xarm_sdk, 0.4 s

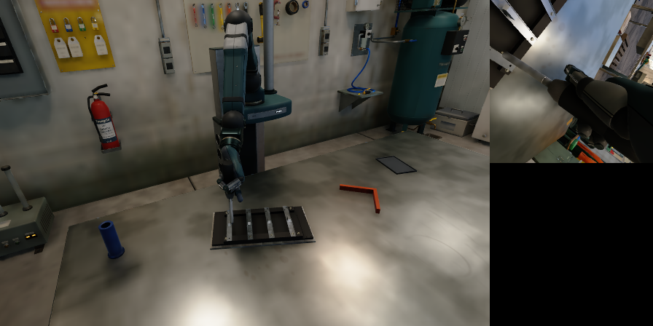R 614 -382 186, 24 -85 -46, 86 41 -31, 0, tips 66 96 78, 21 33 74, 5 32 70. Base. Camera 1212 -543 600, -81 35 -47, 42 91 -5
arm.set_servo_cartesian([614.4, -382.2, 185.8, -146.4, 56.2, 144.1])
arm.set_gripper_position(0)
arm.move_thumb(66.2, 95.8, 77.5)
arm.move_index(21.4, 32.9, 74.4)
arm.move_middle(4.6, 31.7, 69.8)
base.move(0.0, 0.0, 0.0)

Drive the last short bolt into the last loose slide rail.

arm.set_servo_cartesian([642.7, -406.1, 173.7, -147.8, 56.0, 142.3])
arm.move_thumb(64.5, 95.1, 80.0)
arm.move_index(21.6, 33.1, 69.0)
arm.move_middle(4.8, 34.6, 61.7)
